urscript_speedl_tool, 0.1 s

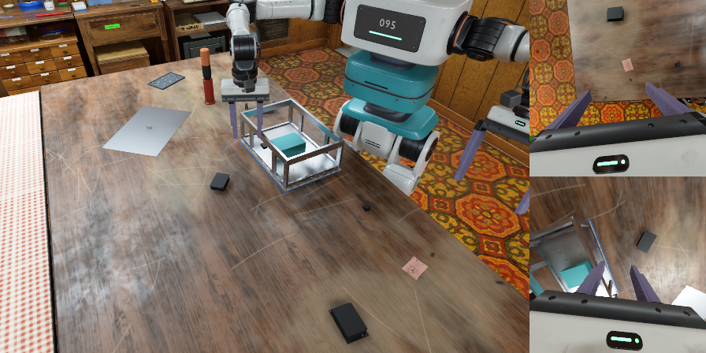R -52 609 917, 1 100 1, -100 1 -4, 60. L 478 524 571, -20 95 -23, -51 10 86, 128. Base. Camera 1522, 0 65 76, 100 0 0

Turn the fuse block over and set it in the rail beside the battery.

speedl(in_tool([0.128, 0.168, 0.007, 0.01, -0.03, 0.57]), a=5) # right
rq_move(136) # right
speedl(in_tool([0.000, 0.000, 0.000, 0.00, 0.00, 0.00]), a=5) # left
rq_move(0) # left
set_base([0.000, 0.000, 0.00])
